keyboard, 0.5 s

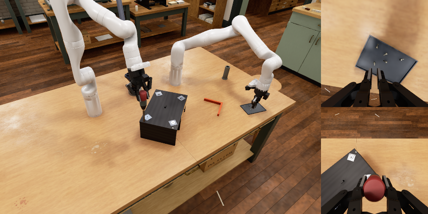R -73 615 775, 23 92 -33, -83 1 -55, 36. L 648 876 1025, 0 100 0, 71 0 71, 11. Camera 932, 1 66 75, 100 -2 0

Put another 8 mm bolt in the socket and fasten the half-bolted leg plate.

R> x10 L> d2 r1 s2
